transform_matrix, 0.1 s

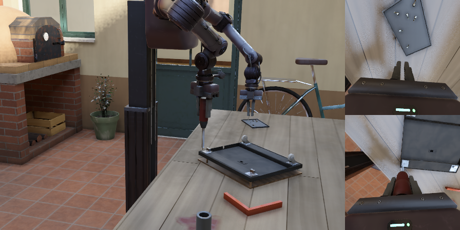R 226 -221 958, 0 0 -100, 85 -53 0, 35. L 367 315 834, 3 -20 -98, 100 -4 4, 9. Base. Camera 518 -1747 1367, -26 93 -26, 96 27 1
right matrix: 0.530 0.848 0.002 0.226 0.848 -0.530 0.001 -0.221 0.002 0.002 -1.000 0.958; gripper: 0.035
left matrix: 0.044 0.999 0.031 0.367 0.979 -0.036 -0.200 0.315 -0.199 0.040 -0.979 0.834; gripper: 0.009
base: 0.000 0.000 0.000

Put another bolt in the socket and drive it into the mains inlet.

right matrix: 0.529 0.849 0.001 0.226 0.849 -0.529 0.000 -0.220 0.000 0.001 -1.000 0.959; gripper: 0.000
left matrix: -0.321 0.946 0.041 0.368 0.937 0.324 -0.131 0.341 -0.137 -0.004 -0.991 0.826; gripper: 0.010
